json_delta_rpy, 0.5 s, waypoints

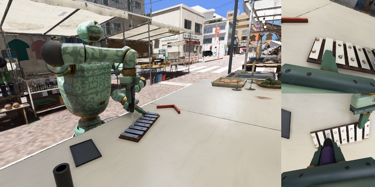R 522 -195 167, 0 0 -100, -2 100 0, 29. L 510 -34 33, 88 0 -47, 0 -100 1, 0. Base. Camera 874 -787 374, -43 87 -25, 90 43 -5

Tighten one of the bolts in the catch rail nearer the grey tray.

{"right": {"position": {"x": 5.8, "y": 19.7, "z": 15.7}, "rotation": {"roll": 0.1, "pitch": -0.1, "yaw": -0.1}, "grip": 0.17}, "left": {"position": {"x": 0.3, "y": 1.2, "z": -12.1}, "rotation": {"roll": 0.3, "pitch": 2.0, "yaw": 0.0}}}
